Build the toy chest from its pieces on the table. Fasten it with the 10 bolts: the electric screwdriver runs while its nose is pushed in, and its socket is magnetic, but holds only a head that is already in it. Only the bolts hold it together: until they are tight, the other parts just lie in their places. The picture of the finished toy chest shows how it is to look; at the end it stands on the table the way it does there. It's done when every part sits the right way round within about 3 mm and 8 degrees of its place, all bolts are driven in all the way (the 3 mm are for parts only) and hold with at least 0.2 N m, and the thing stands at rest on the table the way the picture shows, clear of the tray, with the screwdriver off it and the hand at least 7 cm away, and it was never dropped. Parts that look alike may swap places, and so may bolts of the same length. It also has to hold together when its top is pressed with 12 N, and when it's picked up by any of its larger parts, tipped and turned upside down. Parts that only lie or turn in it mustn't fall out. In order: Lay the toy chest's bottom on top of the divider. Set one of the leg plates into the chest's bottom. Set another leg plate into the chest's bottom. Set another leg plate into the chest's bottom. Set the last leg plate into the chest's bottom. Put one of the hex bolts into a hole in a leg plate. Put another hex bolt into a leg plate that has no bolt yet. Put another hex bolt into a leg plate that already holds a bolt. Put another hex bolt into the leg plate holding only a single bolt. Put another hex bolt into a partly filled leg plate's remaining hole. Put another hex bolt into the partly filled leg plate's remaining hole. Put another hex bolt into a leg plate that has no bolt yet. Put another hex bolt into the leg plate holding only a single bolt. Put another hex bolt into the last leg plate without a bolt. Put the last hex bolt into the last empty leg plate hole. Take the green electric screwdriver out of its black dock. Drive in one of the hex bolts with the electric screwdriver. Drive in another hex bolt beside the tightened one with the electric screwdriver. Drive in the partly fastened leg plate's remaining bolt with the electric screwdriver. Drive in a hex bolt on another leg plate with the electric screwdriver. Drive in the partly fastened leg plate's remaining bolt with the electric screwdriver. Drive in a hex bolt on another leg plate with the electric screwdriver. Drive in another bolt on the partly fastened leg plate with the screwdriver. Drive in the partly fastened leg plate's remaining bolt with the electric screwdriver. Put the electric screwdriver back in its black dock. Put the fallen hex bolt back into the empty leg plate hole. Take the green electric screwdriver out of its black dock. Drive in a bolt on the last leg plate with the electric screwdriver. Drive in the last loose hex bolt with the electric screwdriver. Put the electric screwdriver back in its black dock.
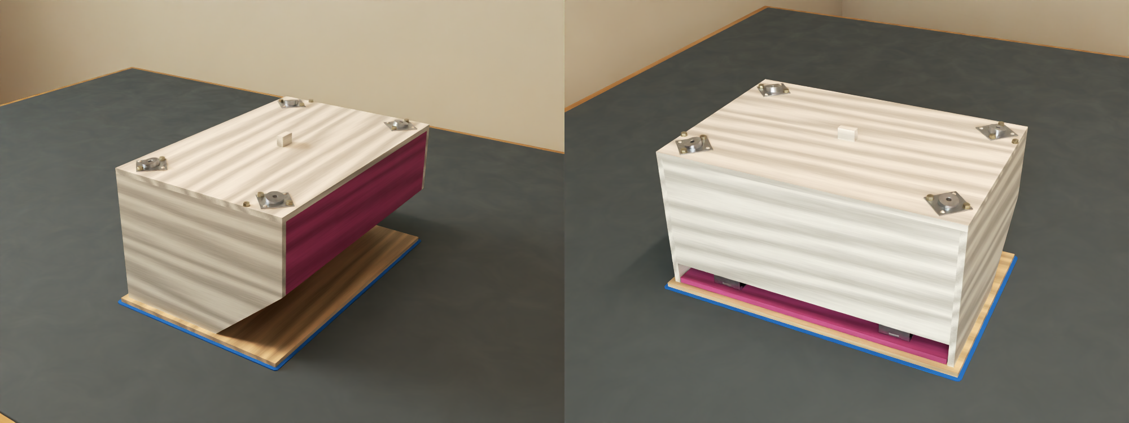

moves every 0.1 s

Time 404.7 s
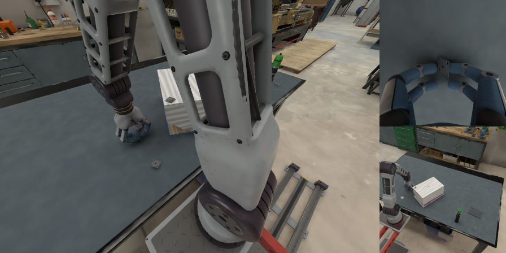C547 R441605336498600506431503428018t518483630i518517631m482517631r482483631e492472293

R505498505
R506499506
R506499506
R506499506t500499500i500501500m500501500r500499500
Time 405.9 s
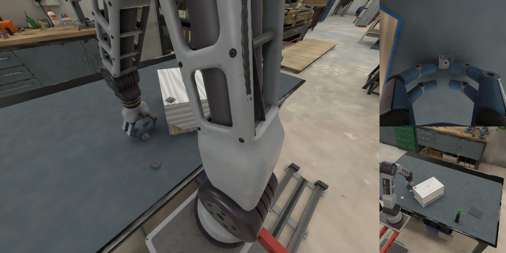C547 R446603341498600506431503428021t518481630i518519631m482519631r482481631e495471294

hold
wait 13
R500500500500503500500
R500499500500507501500
R501498500499514501500
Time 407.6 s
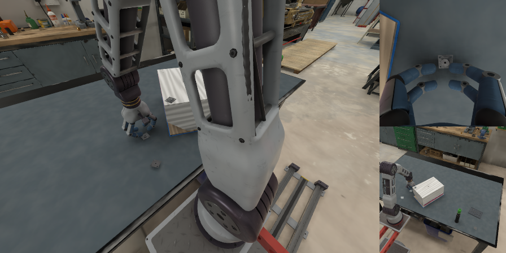C547 R446602341498600506426503432021t518481630i518519631m482519631r482481631e495471294

R502496499499522501500
R503496499499530501500
R503497499499535501500
R504498499498537501500
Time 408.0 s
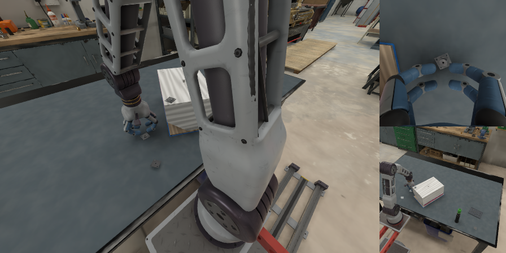C547 R447601341499600505405500469021t518481630i518519631m482519631r482481631e496471293

R504498499498537501500
R505498499498538501500
R504499499498538501500
R504499498498538501500
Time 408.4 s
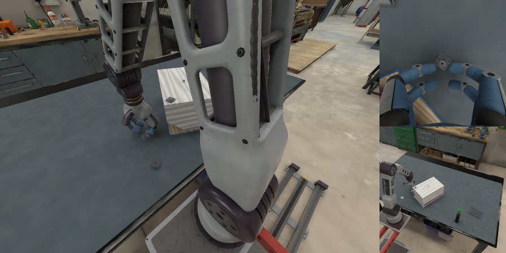C547 R449600340499600502402499521021t518481630i518519631m482519631r482481631e497470293

R504500498499538500500
R504501499499535500500
R503502499499530500500
R502502500499522500500
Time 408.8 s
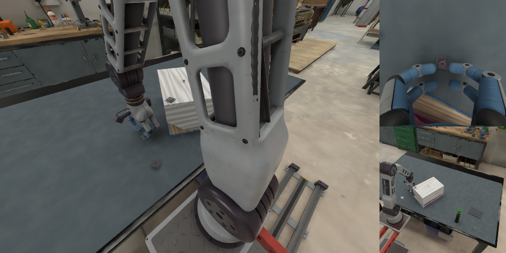C547 R450601340500600501422499562021t518481630i518519631m482519631r482481631e498470293

R501502500499514500500
R501502500500507500500
R500501500
hold
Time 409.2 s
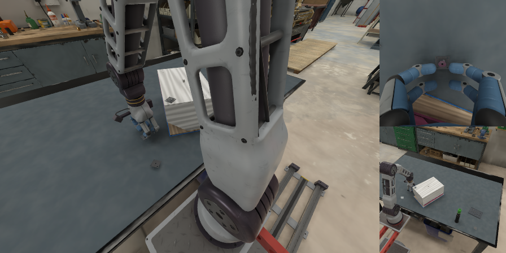C547 R451601340500600501428500569021t518481630i518519631m482519631r482481631e497470293

hold
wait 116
R500501500
R501503500
R501505500500501500500
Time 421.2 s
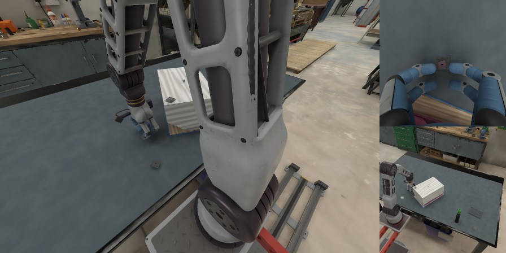C547 R451602340500600501428500569021t518481630i518519631m482519631r482481631e497471294

R501508501
R501511501500502500500
R501512501
R501510500
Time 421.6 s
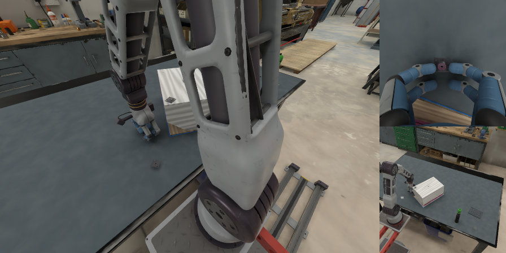C547 R451606340500600501429500571021t518481630i518519631m482519631r482481631e495472296

R501506500500501500500
hold
R500501500
hold
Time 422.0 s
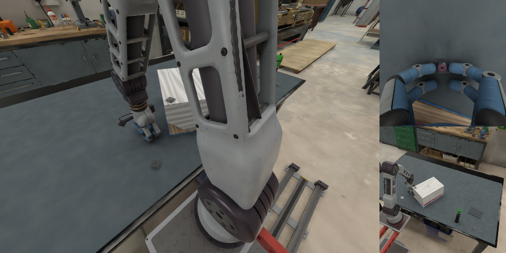C547 R451607340500600501430500571021t518481630i518519631m482519631r482481631e494472297

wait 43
Rt500502500i500498500m500498500r500502500
Rt500505500i500495500m500495500r500505500
Ri500495500m500495500r500505500
Rt500504500i500495500m500495500r500505500
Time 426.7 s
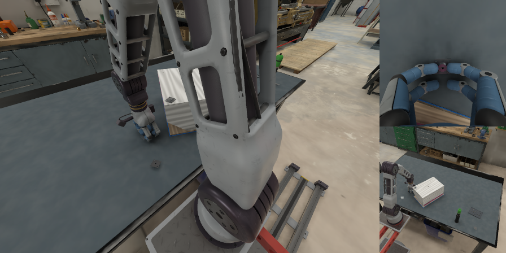C547 R451607340500600501430500571013t518486630i518515631m482515631r482485631e494472297

Ri500495500m500495500r500505500
Rt500498500i500500499m500495500r500505500
Ri500500499m500495500r500505500
Rm500495500r500505500
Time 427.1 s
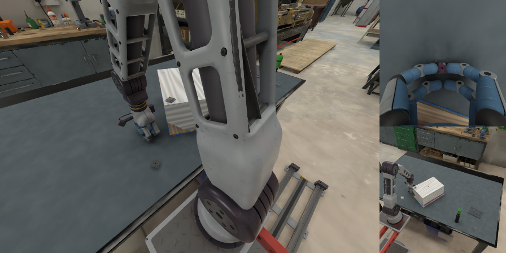C547 R451607340500600501430500571014t518484630i518514630m482509631r482491631e494472297

Rm500495500r500505500
Rt500503499i500497499m500498498r500502498
Rt500506498i500494497m500495496r500505496
Ri500494497
Ri500494498r500504498
Rm500496498
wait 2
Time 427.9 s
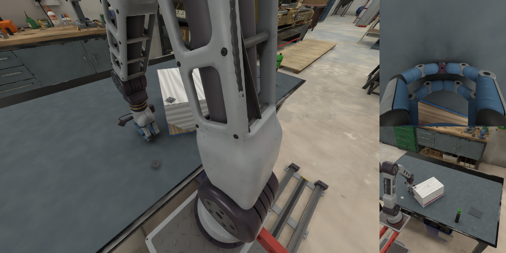C547 R451607340500600500430500571011t518486630i518513630m482506629r482494630e494472297

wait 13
R500500500
R500499500
R500497500
R500495500
R500494500
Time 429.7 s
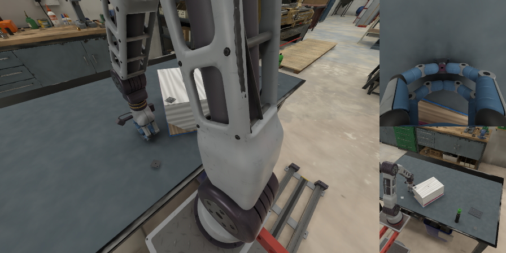C547 R451606340500600500430500571011t518486630i518513631m482506629r482494630e495472296

R500494500
R501495500
R501496500
hold
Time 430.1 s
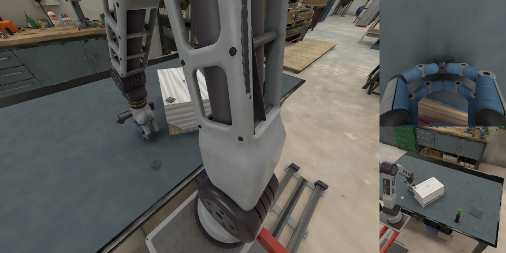C547 R451604340500600501430500571011t518486630i518513631m482506629r482494630e496471295

R500499500
hold
hold
hold
hold
hold
hold
hold
hold
hold
hold
Ri500494497
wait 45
R500498500
R500496500
R500489500
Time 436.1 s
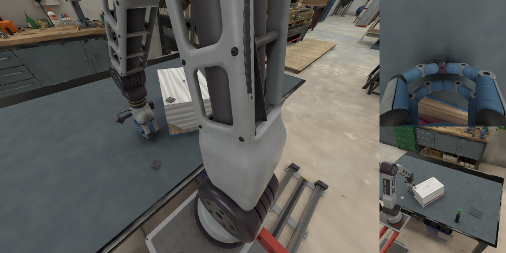C547 R452603340500600501430500571011t518486630i518513631m482506629r482494630e497471294

R500480500
R500468500
R499457499
R499450499
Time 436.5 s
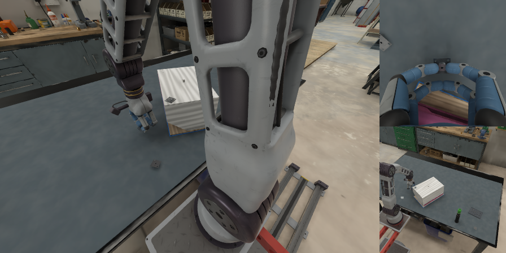C547 R451591340500600501430499571011t518486630i518513631m482506629r482494630e503468288

R499447499
R503448501499501500500
R508448501499504500500
R517454503500509500500
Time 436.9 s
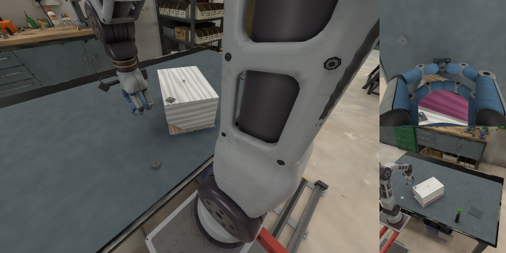C547 R453570340499600500431499573011t518486630i518513631m482506629r482494630e512466279

R528462504500514500500
R540474506500520500500
R549484507499524501500
R553492507500526501500
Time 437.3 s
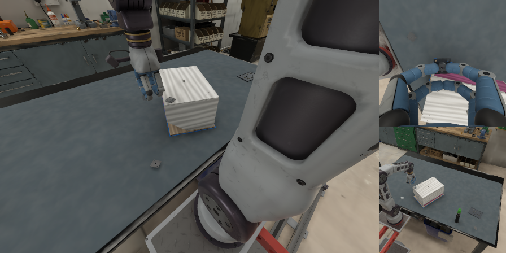C547 R467558342498600500452499588011t518486630i518513631m482506629r482494630e521465270

R554497506500527500500
R554500505500527499500
R555502506499527500500
R555503507500526500500
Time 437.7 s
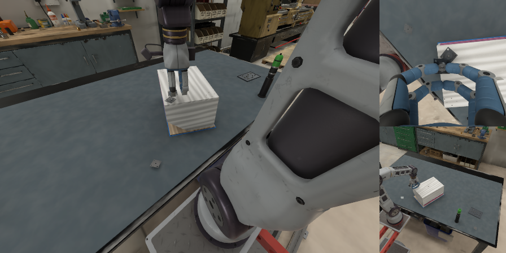C547 R489558344497600500487499599011t518486630i518513631m482506629r482494630e525466261

R554503507500526500500
R553502507500526499500
R552503507500526499500
R549503506500525499500
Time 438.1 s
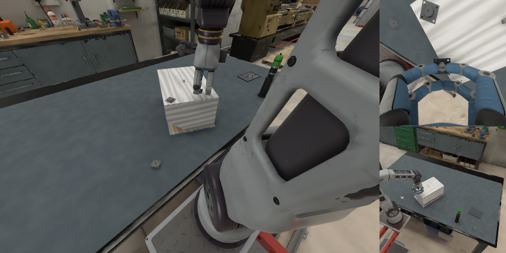C547 R510559347496600501523500597011t518486630i518513631m482506629r482494630e523466258

R545503505500523500500
R538502505500518500500
R529502504500513499500
R518501503500508499500i500494496
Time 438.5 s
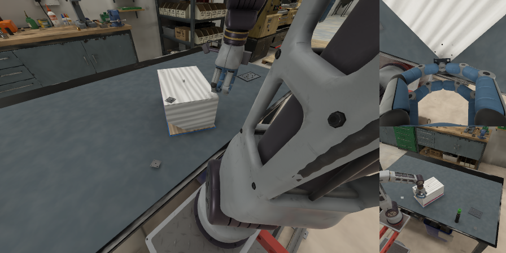C547 R526559349496600502548500588011t518486630i518513631m482506629r482494630e520466259

R510502502
R505501501
R502501500500500499500t500503499i500494497
R500500500
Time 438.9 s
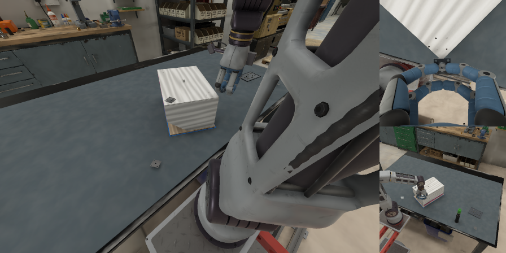C547 R529560349497600502551500586011t518486631i518513630m482506629r482494630e520466260

hold
Rt500504498
hold
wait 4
Rt500504497
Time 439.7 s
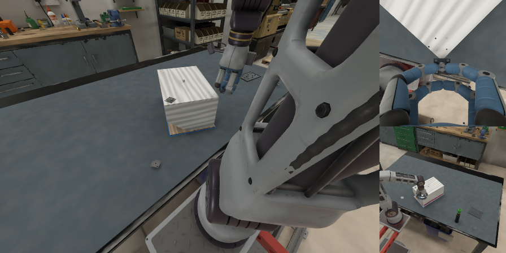C547 R529560349497600502551500586011t518486631i518512630m482506629r482494630e520466260

hold
Ri500495498
hold
hold
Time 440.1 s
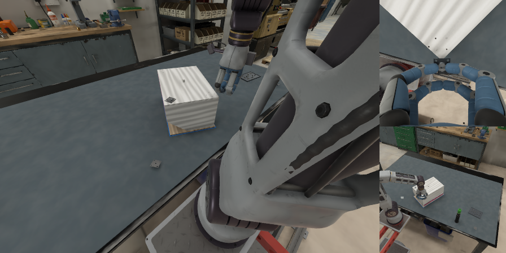C547 R529560349497600502551500586011t518486631i518512631m482506629r482494630e520466260

hold
hold
hold
hold
hold
hold
hold
hold
hold
Rt500504498
hold
hold
Ri500494497
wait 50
Ri500494496
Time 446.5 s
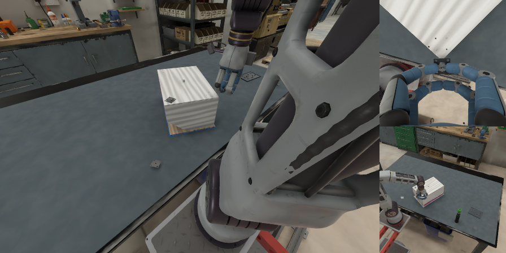C547 R529560349497600502551500586011t518486631i518513631m482506629r482494630e520466260

hold
hold
Ri500494497
hold
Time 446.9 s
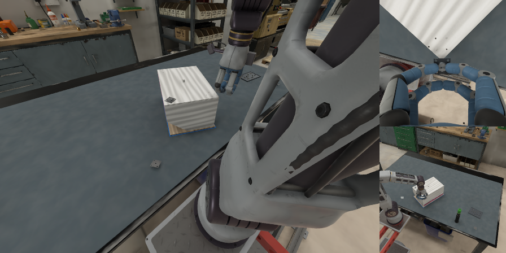C547 R529560349497600502551500586011t518486631i518512630m482506629r482494630e520466260

hold
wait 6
R498501501500500501500
R496502502501500502500
R492503504502500503500
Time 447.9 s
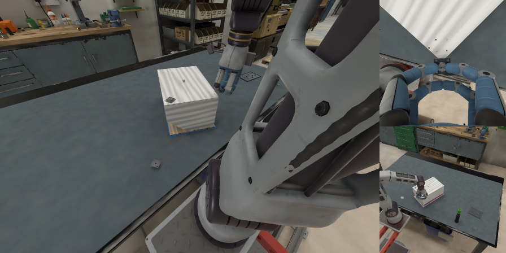C547 R528560350496600502551500586011t518486631i518513630m482506629r482494630e520466260

R488504507502500504500
R486506508502500505500
R486508509502500506500
R488509507502501505500
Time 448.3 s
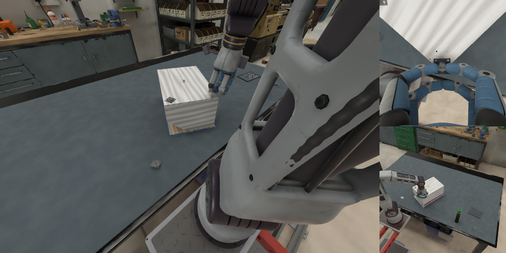C547 R523562353490599505551501586011t518486631i518513630m482506629r482494630e521465262

R492509505502501504500
R496507502
R498506500
R499505500
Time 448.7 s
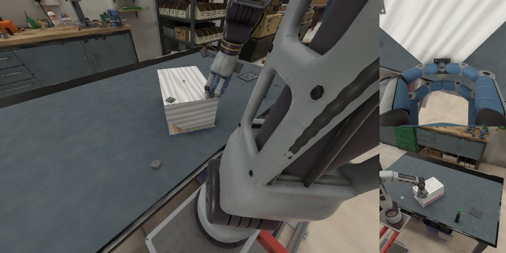C547 R520566354486599507552501586011t518486631i518513630m482506629r482494630e521465264

hold
R500501500
hold
hold
hold
hold
hold
hold
hold
Ri500495497
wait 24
Ri500495498
